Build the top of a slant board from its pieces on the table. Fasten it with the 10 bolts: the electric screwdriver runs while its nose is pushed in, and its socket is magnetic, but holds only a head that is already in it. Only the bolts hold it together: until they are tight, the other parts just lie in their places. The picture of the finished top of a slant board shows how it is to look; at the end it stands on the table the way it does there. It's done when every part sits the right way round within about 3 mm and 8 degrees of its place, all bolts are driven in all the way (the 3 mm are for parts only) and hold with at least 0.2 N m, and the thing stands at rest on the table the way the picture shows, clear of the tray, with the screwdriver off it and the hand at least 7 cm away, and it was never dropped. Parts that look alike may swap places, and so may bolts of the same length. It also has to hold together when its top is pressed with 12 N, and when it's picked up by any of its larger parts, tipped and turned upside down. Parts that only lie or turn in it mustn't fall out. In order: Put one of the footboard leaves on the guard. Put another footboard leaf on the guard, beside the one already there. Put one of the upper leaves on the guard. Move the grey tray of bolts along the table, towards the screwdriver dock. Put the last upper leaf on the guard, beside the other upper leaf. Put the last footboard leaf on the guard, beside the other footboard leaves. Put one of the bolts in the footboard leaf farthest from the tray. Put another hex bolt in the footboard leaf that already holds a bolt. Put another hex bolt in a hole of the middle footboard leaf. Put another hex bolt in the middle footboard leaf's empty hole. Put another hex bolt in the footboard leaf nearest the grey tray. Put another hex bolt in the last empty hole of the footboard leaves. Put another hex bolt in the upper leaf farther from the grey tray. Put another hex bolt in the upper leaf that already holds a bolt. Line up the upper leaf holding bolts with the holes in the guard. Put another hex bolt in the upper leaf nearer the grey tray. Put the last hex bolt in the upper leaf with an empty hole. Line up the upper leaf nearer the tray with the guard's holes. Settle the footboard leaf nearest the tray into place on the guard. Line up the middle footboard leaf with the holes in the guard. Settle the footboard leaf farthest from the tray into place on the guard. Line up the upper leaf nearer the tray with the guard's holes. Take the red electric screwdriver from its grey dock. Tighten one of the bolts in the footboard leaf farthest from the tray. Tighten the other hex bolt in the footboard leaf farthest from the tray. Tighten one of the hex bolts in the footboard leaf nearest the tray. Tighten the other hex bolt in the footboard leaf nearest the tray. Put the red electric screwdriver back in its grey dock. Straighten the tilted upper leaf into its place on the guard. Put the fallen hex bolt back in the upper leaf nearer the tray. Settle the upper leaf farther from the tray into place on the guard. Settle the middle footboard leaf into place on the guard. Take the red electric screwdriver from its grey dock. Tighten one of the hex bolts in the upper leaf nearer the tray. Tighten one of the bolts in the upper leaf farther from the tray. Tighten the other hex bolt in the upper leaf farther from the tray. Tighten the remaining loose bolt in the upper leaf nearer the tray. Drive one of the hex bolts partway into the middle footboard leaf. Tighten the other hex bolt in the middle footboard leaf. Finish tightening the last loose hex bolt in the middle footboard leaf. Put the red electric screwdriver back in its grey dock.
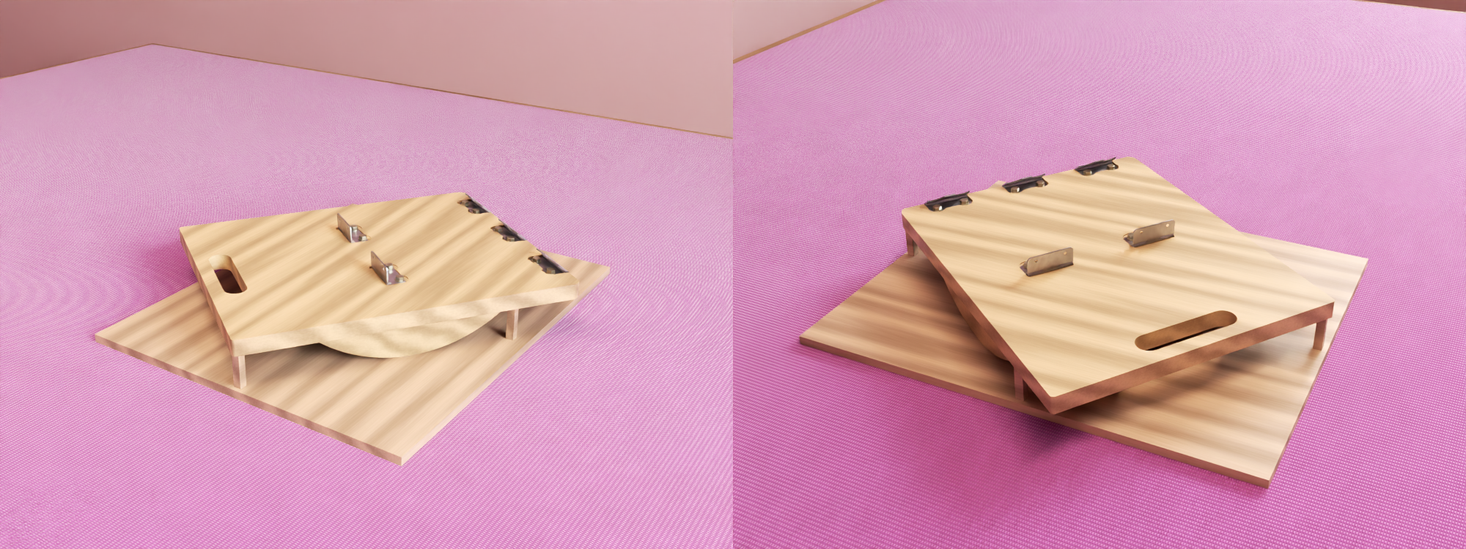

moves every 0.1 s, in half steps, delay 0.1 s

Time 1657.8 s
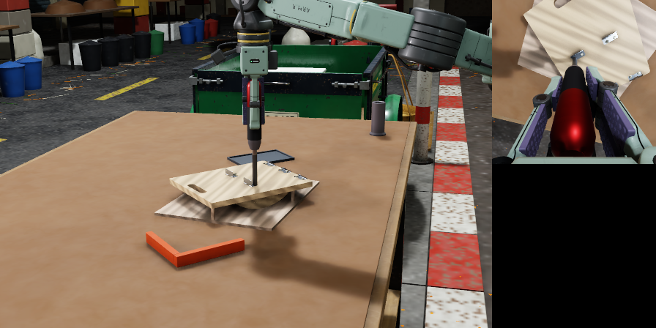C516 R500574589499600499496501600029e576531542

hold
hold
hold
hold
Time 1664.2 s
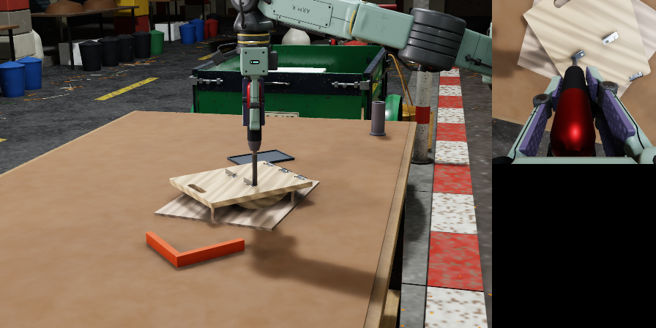C516 R500574589499600499496501600029e575531543

hold
hold
hold
hold
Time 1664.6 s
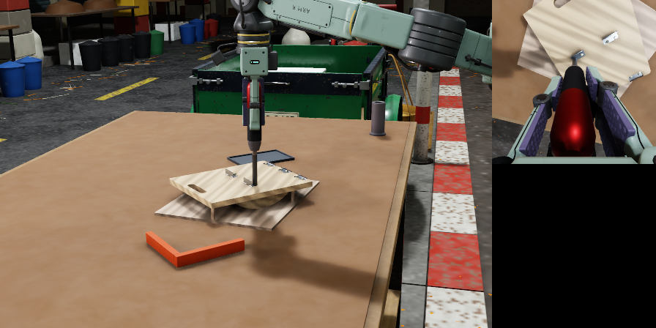C516 R500574589499600499496501600029e575531543

hold
hold
hold
hold
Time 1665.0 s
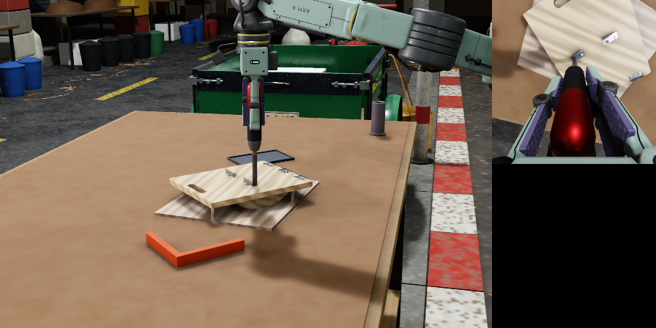C516 R500574589499600499496501600029e575531543

hold
hold
hold
hold
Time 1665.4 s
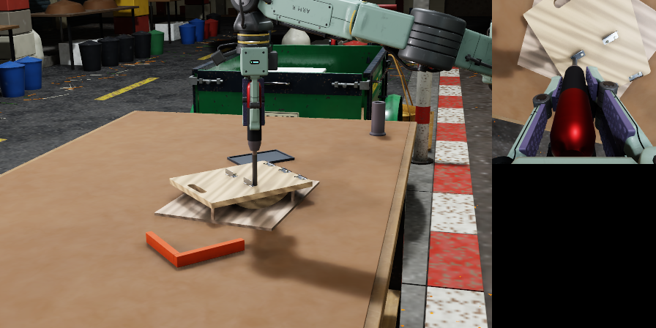C516 R500574589499600499496501600029e575531543

hold
hold
hold
hold
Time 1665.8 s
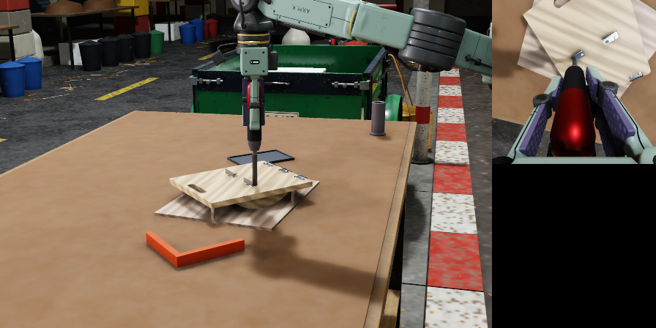C516 R500574589499600499496501600029e575531543

hold
hold
hold
hold
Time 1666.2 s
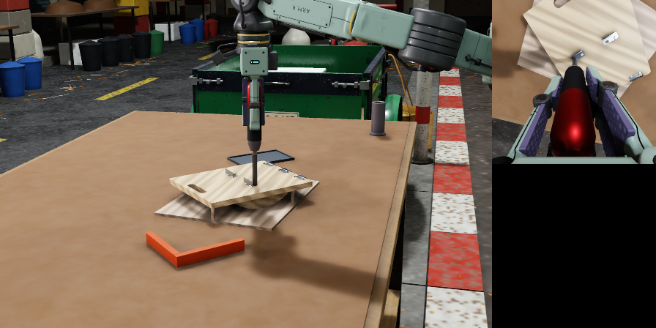C516 R500574589499600499496501600029e575531543

hold
hold
hold
hold
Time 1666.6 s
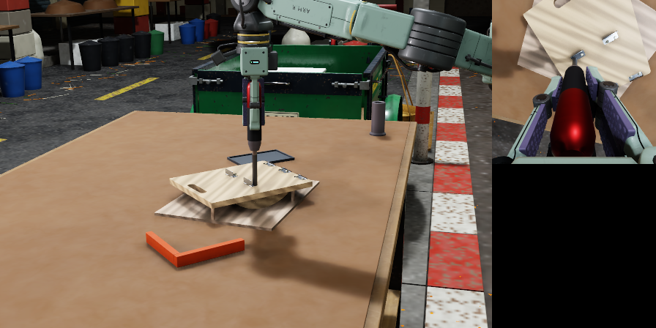C516 R500574589499600499496501600029e575531543

hold
hold
hold
hold
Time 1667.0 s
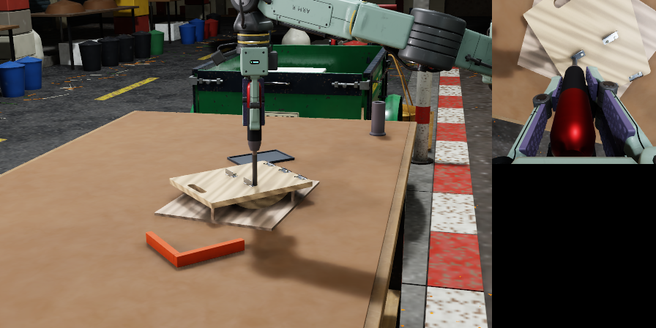C516 R500574589499600499496501600029e575531543

hold
hold
hold
hold
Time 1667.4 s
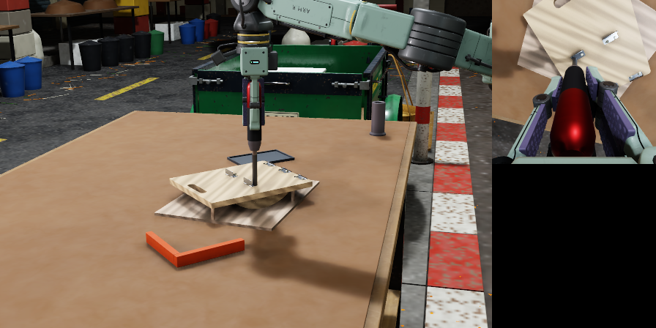C516 R500574589499600499496501600029e575531543

hold
hold
hold
hold
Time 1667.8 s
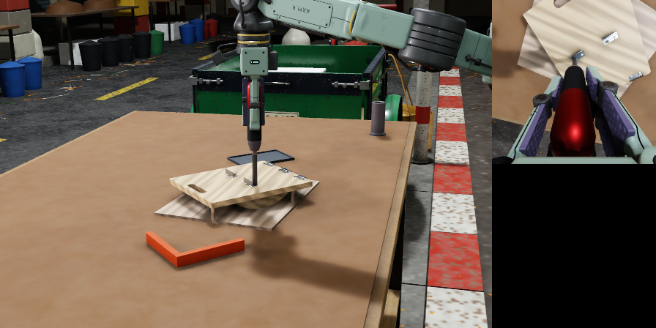C516 R500574589499600499496501600029e575531543

hold
hold
R499510501
R499504501
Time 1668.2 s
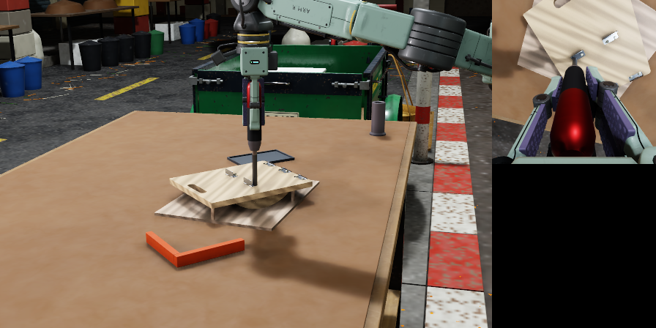C516 R500574589499600499496501600029e575531543

R500498500
R501496501
R501498501
R500498500
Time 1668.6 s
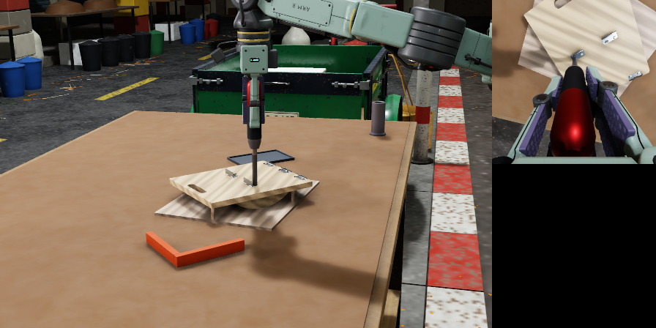C516 R500573589499600499496501600029e575531543

R500496500
R500494500
R500490500
R500488500
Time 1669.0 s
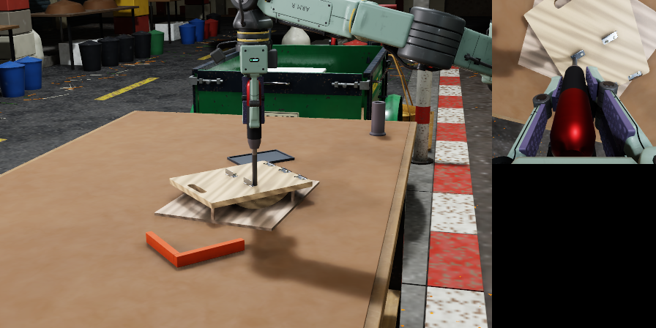C516 R500573589499600499497501600029e575531543

R500486500
R500486500
R499484499
R500484500
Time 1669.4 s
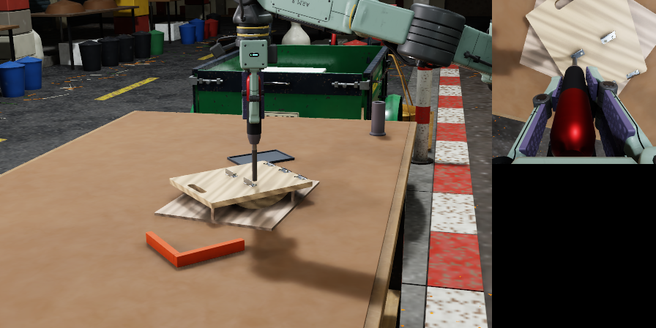C516 R500570589499600499497501600029e575530543

R500486500
R501490501
R504494507
R508498514
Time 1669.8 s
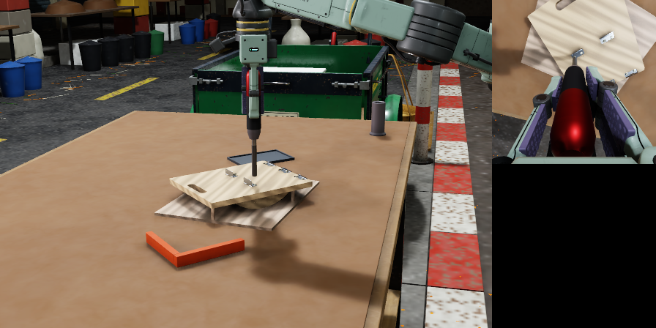C516 R500568589499600499496501600029e575528544

R508500514
hold
hold
hold
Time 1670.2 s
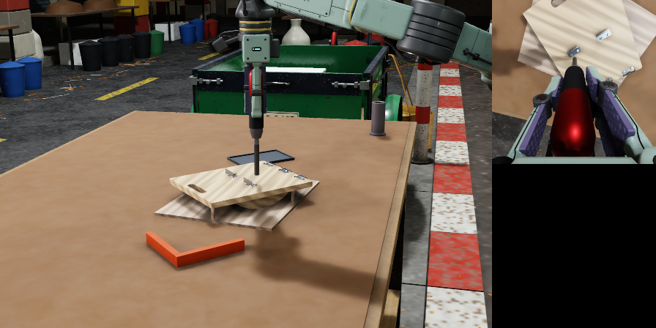C516 R501568591499600499497501600029e575528544

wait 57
R499498501
R493502504
R484508510
R480512511
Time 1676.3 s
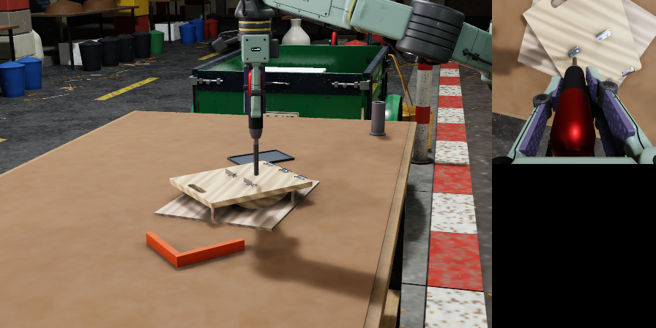C516 R501569591499600499496501600029e575528544

R483512511
R489506506
hold
hold
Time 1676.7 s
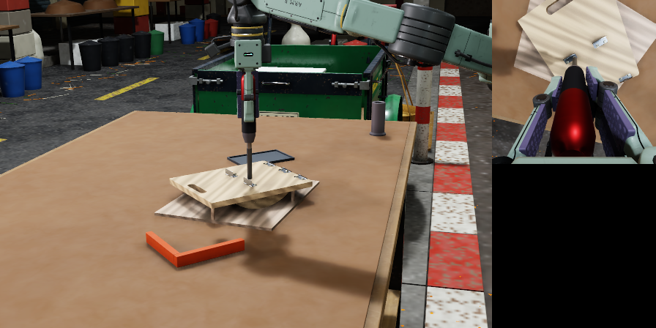C516 R497571593500600499497501600029e572529547

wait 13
R503500500
R503502500
R503504500
hold
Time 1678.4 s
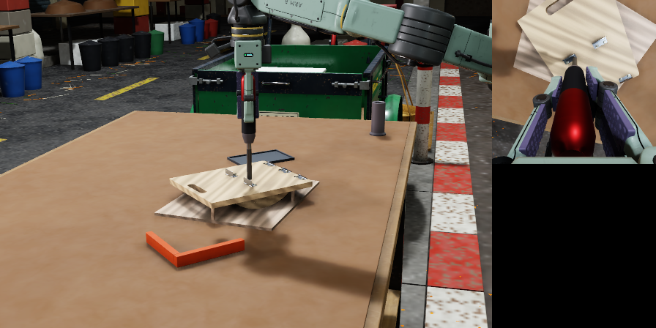C516 R497572593499600499496501600029e572530547

hold
R500500500
R500500500
hold
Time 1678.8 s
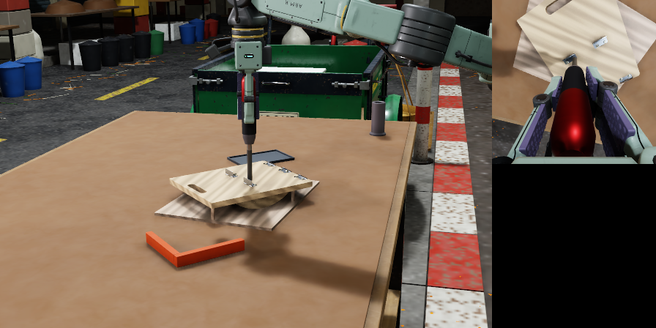C516 R497572594499600499496501600029e572530547

hold
hold
hold
hold
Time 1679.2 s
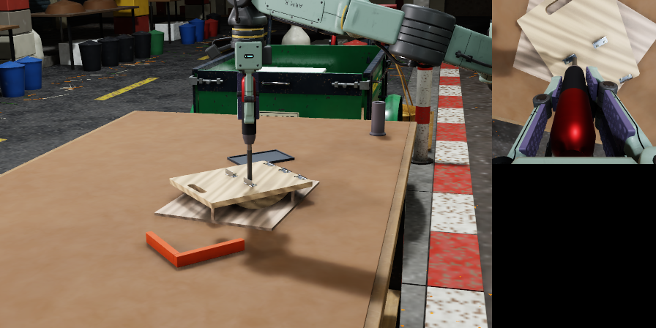C516 R497572593499600499497501600029e572530547

hold
hold
hold
hold
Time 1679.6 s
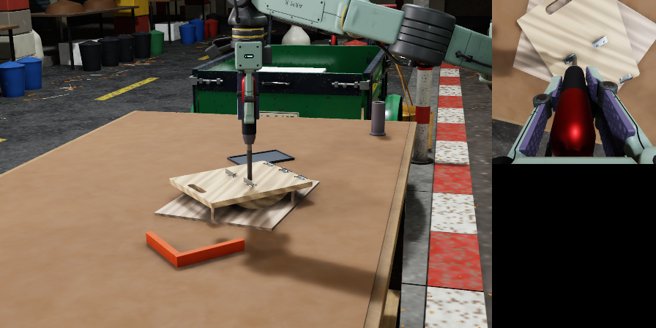C516 R497572593499600499497501600029e572530547

hold
R501500501
R503500500e499508499
R503500500
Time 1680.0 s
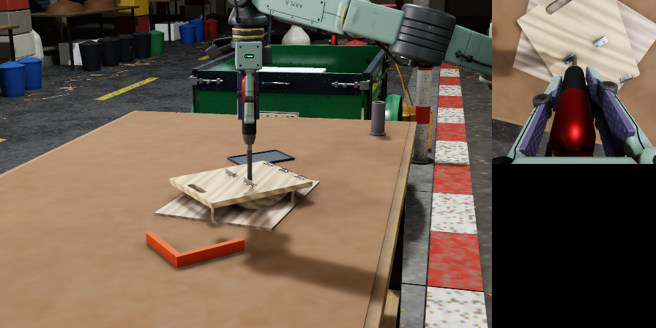C516 R498572594499600499496501600029e572530547

hold
R503500503
hold
R503500503
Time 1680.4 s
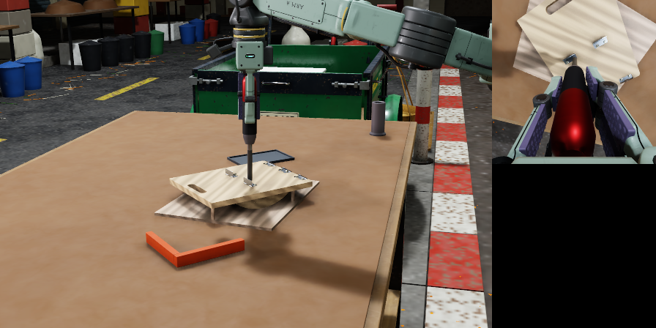C516 R498572594498600498496501600029e572531546

R503500503
R504500504
R504500504
R504500504
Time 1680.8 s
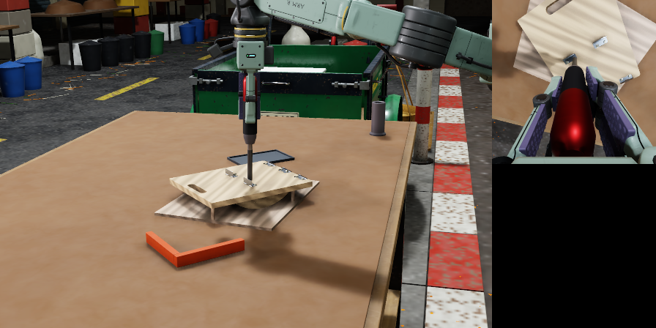C516 R498572594498600498496502600029e573530546

hold
hold
hold
hold
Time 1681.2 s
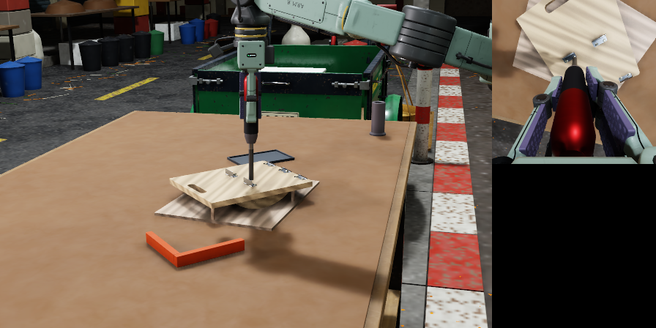C516 R499572594499600499497501600029e573530546

hold
hold
hold
hold
hold
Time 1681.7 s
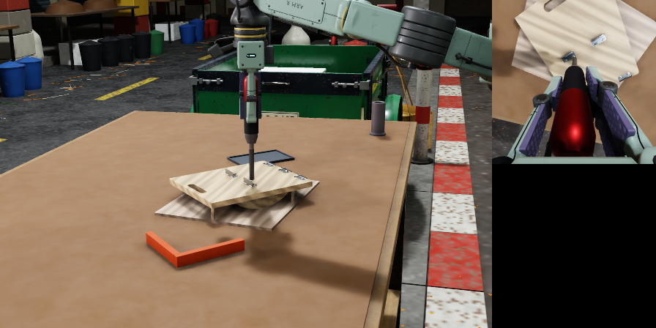C516 R499572594499600499497501600029e572531546

hold
hold
hold
R500498500
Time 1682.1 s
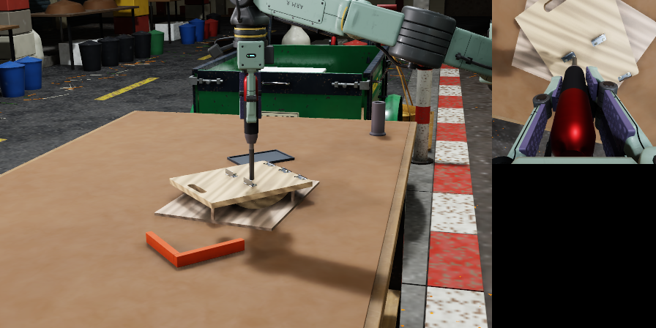C516 R499572594499600499497501600029e572531546

R500498497
R500496497
R500492497
R500488500
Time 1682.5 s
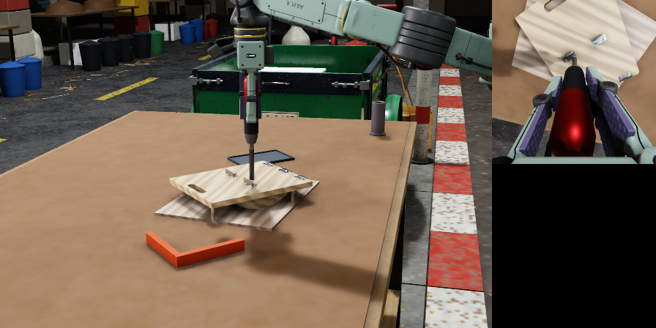C516 R499572594499600499497501600029e572531546

R501488501
hold
R500496500
hold
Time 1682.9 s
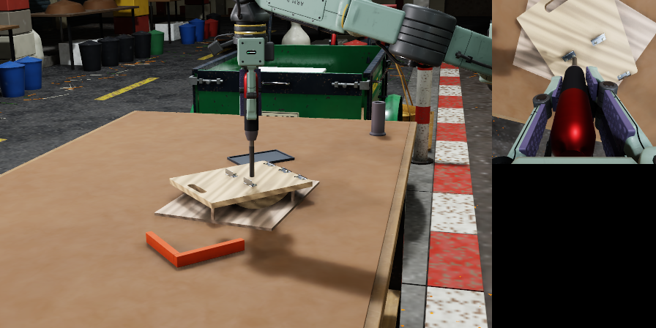C516 R499570594499600499497501600029e573530546

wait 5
R509492497
R523486495
R523484495
hold
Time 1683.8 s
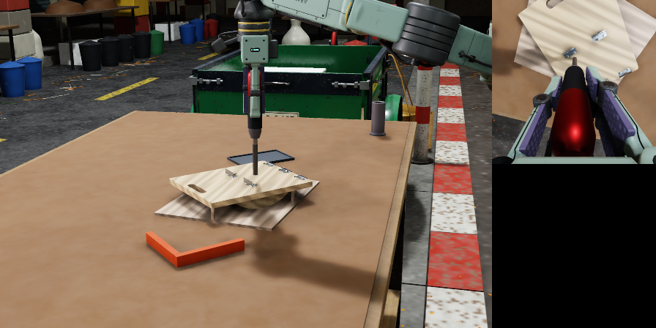C516 R501569593499600499496501600029e574529545

hold
hold
hold
hold
hold
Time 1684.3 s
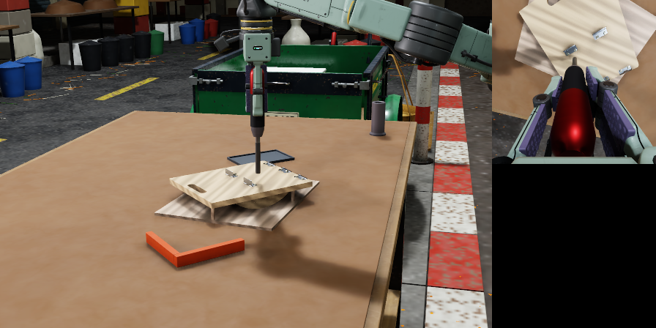C516 R502568593499600499497501600029e575529544

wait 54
R492504500
R482510498
R480512500
R483508500
R492504500
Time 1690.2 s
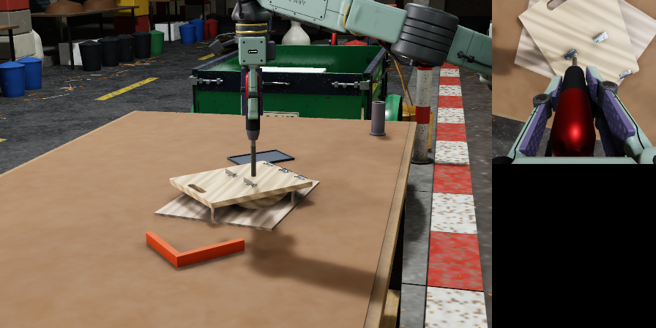C516 R499570593500600499497501600029e573530546

hold
hold
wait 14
R499498501
R500500503
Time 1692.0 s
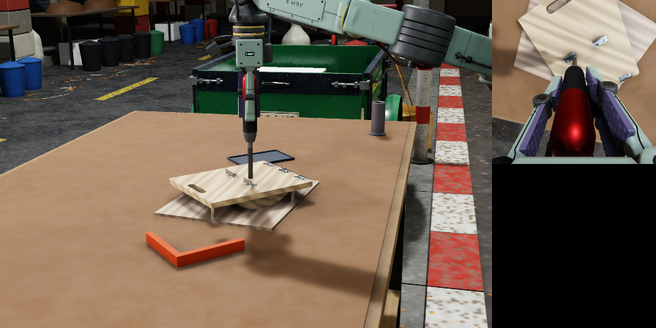C516 R498571593499600499497501600029e572530546

R500500503
hold
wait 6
R500500500
R500502500
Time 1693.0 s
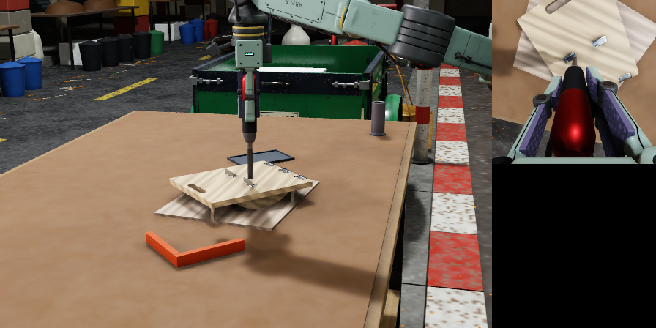C516 R498571594499600499497501600029e572530547

R500504500
R500504500
R499502501
R497504500
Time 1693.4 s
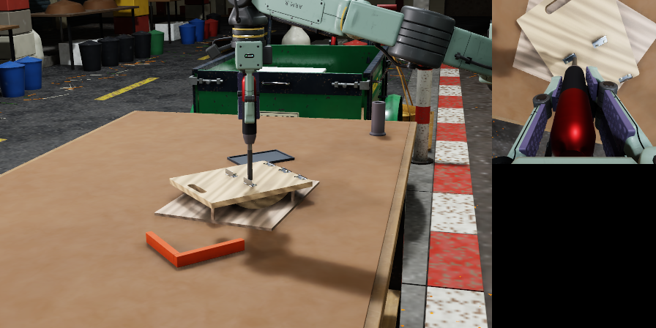C516 R498572594499600499497501600029e572531547

hold
R499504499
hold
hold
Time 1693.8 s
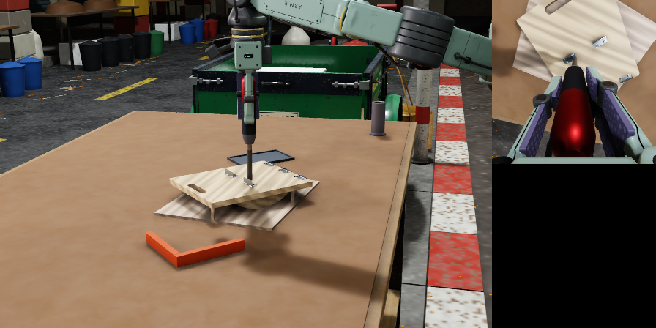C516 R497572594500600499497501600029e572531547

hold
hold
hold
hold
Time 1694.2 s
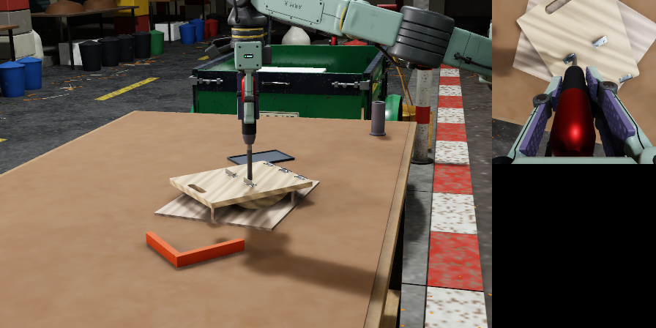C516 R497572594500600499497501600029e572531547

hold
hold
hold
hold
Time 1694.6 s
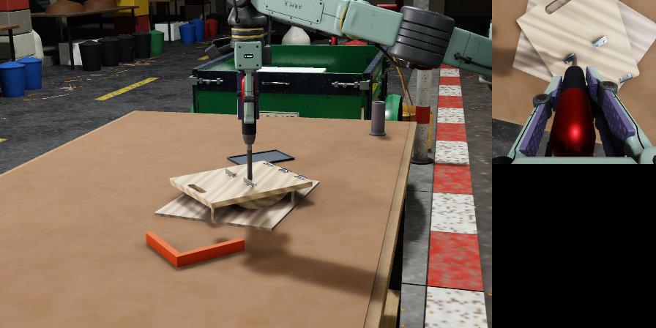C516 R497572594500600499497501600029e572531547

hold
hold
hold
hold
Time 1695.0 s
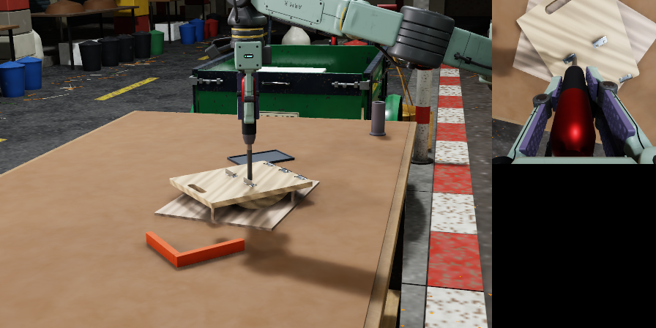C516 R497572594500600499497501600029e572531547

hold
hold
hold
hold
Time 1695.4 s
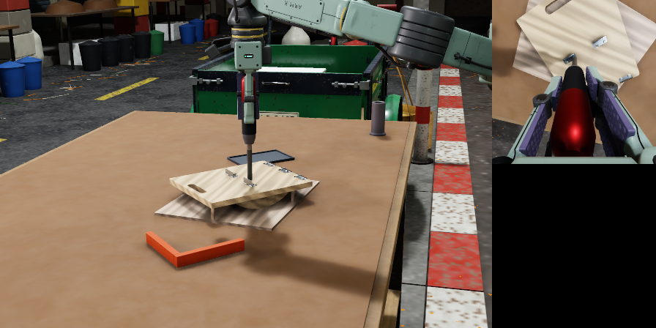C516 R497572594500600499497501600029e572531547

hold
hold
hold
hold
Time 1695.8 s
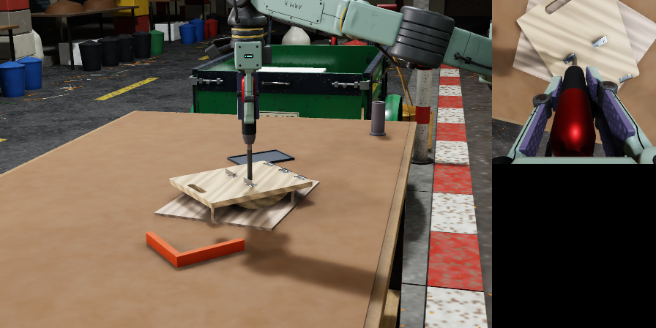C516 R497572594500600499497501600029e572531547

hold
hold
hold
hold
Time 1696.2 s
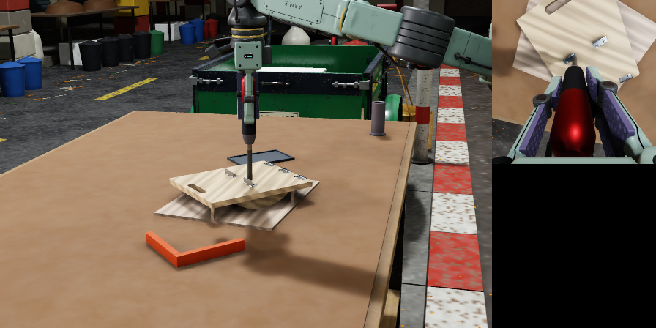C516 R497572594500600499497501600029e572531547

hold
hold
hold
hold
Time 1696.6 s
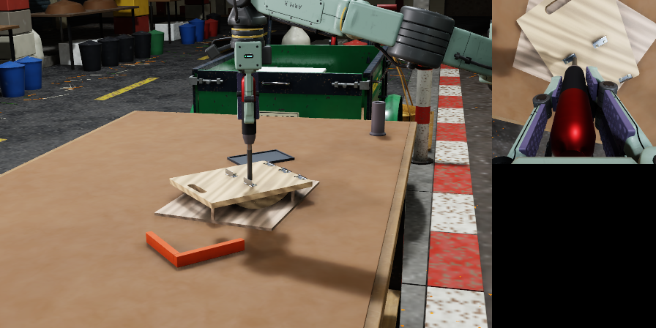C516 R497572594500600499497501600029e572531547

hold
hold
hold
hold
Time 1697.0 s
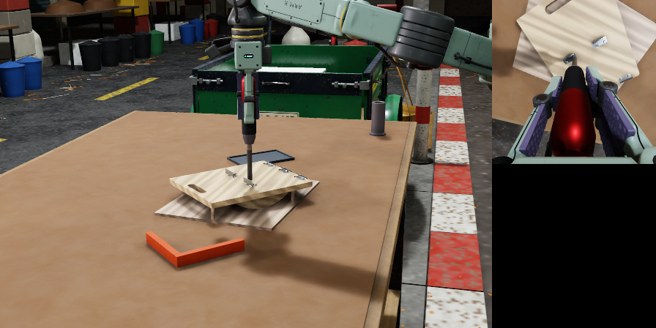C516 R497572594500600499497501600029e572531547

hold
hold
hold
hold
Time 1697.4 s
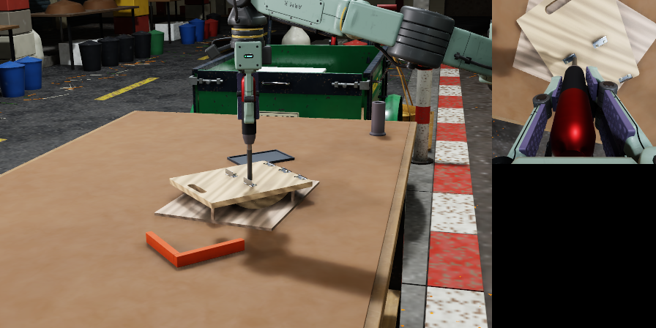C516 R497572594500600499497501600029e572531547

hold
hold
hold
hold
hold
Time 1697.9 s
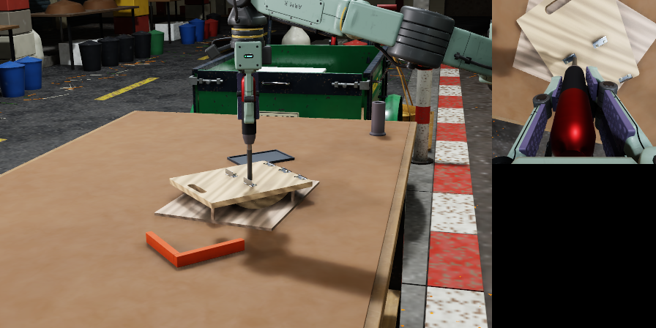C516 R497572594500600499497501600029e572531547

hold
hold
hold
hold
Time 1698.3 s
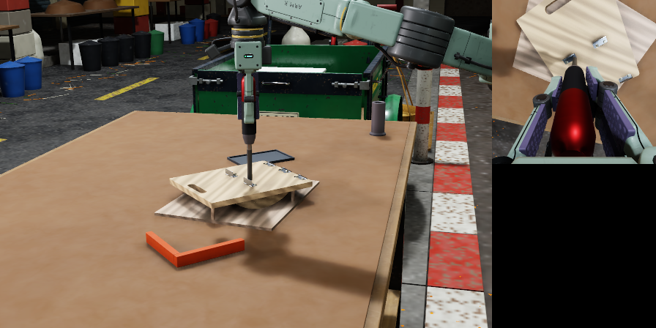C516 R497572594500600499497501600029e572531547

hold
hold
hold
hold
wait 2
